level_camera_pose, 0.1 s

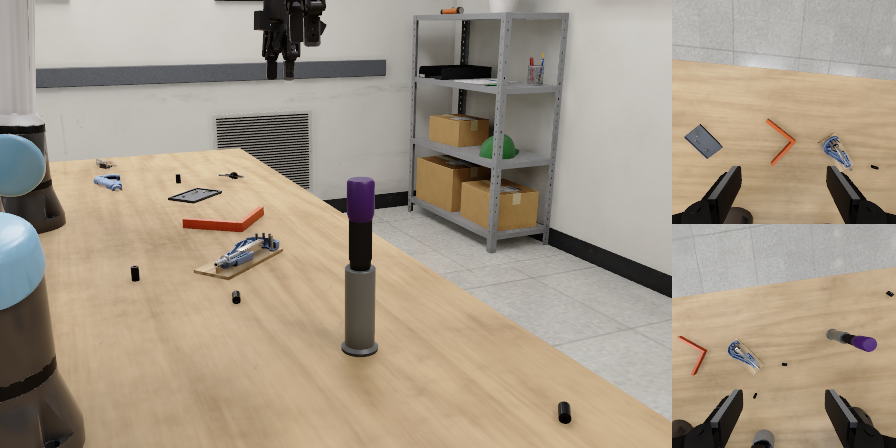R -44 11 953, 1 100 5, 27 4 -96, 81. L -116 94 1391, -6 100 -8, 46 -4 -89, 83. Camera 1163, 0 29 96, 100 0 0
R489503488501600505527504404081 L471523598494600492546496411083

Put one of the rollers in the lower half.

R494506481503599511514510401041 L466533599488598484555493417043
